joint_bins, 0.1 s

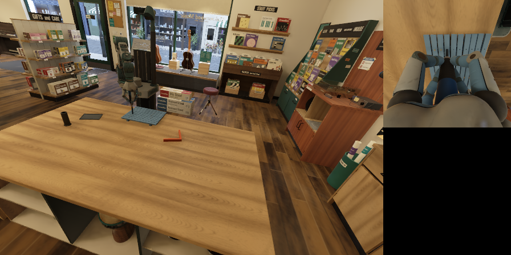R joints 1 -43 9 116 0 56 -94, 468 214 159, -1 -2 -100, -72 70 0, 25, tips 0 -23 156, 23 0 155, 0 22 156, -21 0 156. Torso joints 554. Base. Camera 1580 959 695, -84 -16 -51, -24 96 10

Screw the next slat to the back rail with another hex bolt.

128 128 128 128 128 128 128 17 128 128 128 128 128 128 128 128 128 128 128 128 128 128 128 128
